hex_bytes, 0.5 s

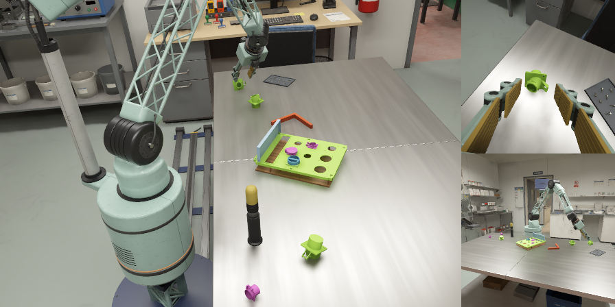R -11 851 1914, -24 79 56, 92 0 40, 70. Base. Camera 1708, -5 57 82, 100 9 0

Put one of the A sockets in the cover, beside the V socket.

7807ED99D8177FA7E99A3800800800
